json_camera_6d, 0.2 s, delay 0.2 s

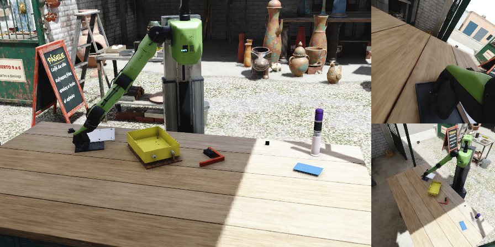R -540 133 1983, 1 97 24, -89 -11 45, 2, tips 17 34 106, 18 60 107, 6 43 74, -10 40 66. Base. Camera 1590, -3 -93 -37
{"arm": {"position": [-0.540, 0.133, 1.983], "rotation": [-0.459, 0.219, -0.861, -0.888, -0.106, 0.447], "gripper": 0.002, "thumb": [0.017, 0.034, 0.106], "index": [0.018, 0.060, 0.107], "middle": [0.006, 0.043, 0.074], "ring": [-0.010, 0.040, 0.066]}, "base": [0.000, 0.000, 0.000]}

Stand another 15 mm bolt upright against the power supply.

{"arm": {"position": [-0.539, 0.138, 1.985], "rotation": [-0.461, 0.226, -0.858, -0.887, -0.102, 0.450], "gripper": 0.000, "thumb": [0.018, 0.041, 0.103], "index": [0.019, 0.055, 0.106], "middle": [0.007, 0.043, 0.069], "ring": [-0.010, 0.040, 0.061]}, "base": [0.000, 0.000, 0.000]}
